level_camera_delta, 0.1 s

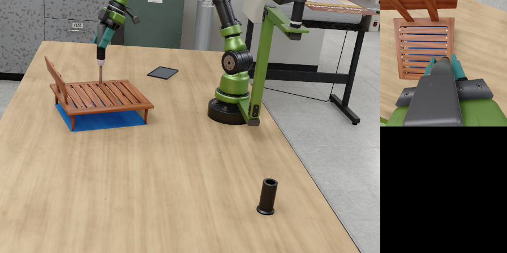R -276 515 1859, -36 90 -26, -60 0 80, 36. Camera 748, 4 40 92, 100 -10 0

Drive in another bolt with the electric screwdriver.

R500504500500500500490
